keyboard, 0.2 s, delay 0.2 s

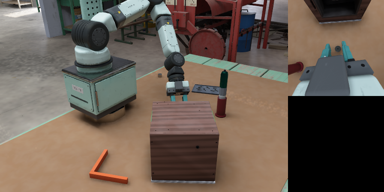R 128 564 981, 5 71 -70, -100 0 -7, 38. Camera 634, -2 45 89, 100 4 0

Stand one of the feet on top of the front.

> f1
